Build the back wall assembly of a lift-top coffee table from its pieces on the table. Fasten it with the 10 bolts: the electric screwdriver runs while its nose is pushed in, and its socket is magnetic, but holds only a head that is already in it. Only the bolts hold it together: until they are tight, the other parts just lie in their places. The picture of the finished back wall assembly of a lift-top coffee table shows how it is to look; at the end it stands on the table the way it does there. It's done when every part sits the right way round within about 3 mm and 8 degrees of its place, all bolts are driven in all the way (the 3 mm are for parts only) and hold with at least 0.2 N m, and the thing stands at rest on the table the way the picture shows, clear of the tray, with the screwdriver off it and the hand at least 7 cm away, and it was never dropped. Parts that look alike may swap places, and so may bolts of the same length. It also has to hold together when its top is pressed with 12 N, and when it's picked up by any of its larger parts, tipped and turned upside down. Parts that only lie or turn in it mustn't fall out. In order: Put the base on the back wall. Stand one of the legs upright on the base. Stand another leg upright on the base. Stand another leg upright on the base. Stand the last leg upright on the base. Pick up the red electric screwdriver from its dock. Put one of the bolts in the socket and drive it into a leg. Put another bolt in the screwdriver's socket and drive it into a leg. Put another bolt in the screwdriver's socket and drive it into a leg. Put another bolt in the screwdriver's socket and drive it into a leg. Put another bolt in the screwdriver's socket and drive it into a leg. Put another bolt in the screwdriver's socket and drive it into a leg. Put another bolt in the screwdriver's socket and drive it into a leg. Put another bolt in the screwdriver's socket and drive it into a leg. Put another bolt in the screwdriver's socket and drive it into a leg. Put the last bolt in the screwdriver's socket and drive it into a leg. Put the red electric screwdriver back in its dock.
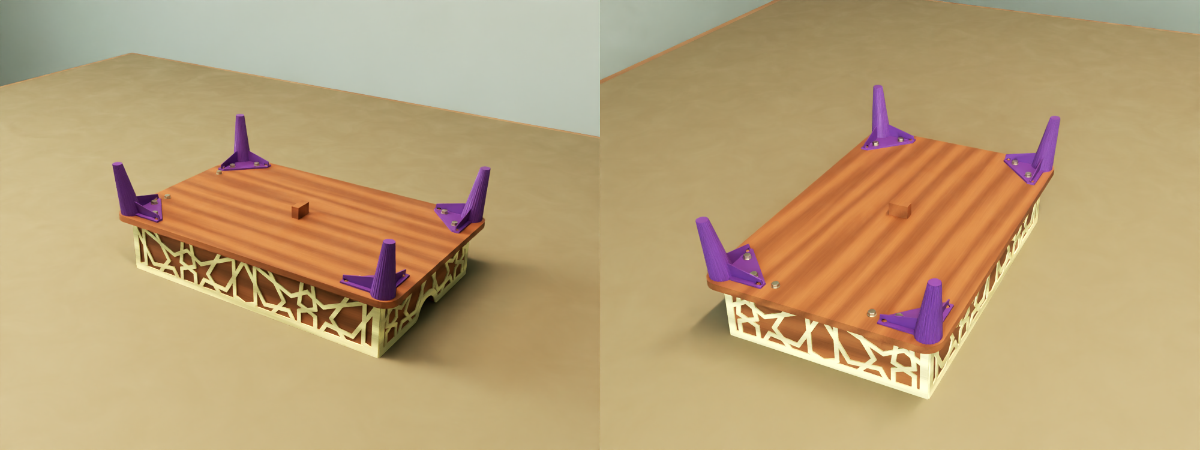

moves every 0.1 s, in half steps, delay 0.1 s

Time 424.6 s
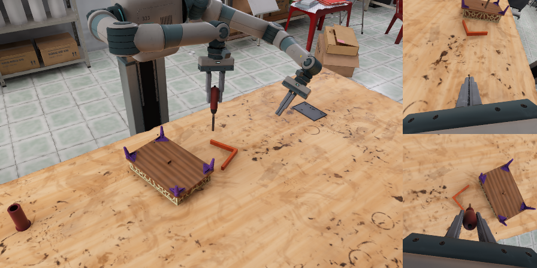C538 R515673523498598479403493476035e437600501 L587718563444574463426475563002e592658667

R617482548502456491500 L414484421456516527500
R604496542500458490500 L414482421456514527500
R575520530499464492500 L415486424455512526500
R548536520499470492500 L415484424455512526500
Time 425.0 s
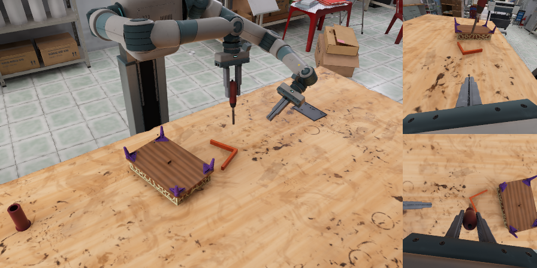C538 R533671530507598481411497454035e449600507 L575716551431556454436481574002e588666661

R524534508499480494500 L416484425453510524500
L416486425453508524500
L418488429456506524500
L421492436460506522500
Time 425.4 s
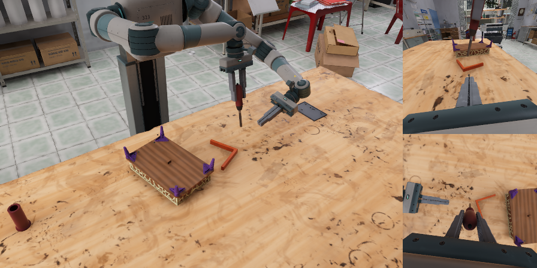C538 R538676531512598481417499445035e452604508 L563715540422534447442492581002e582677654

R496498502 L423500443471504515500
L428510449
L433516456
L441520462
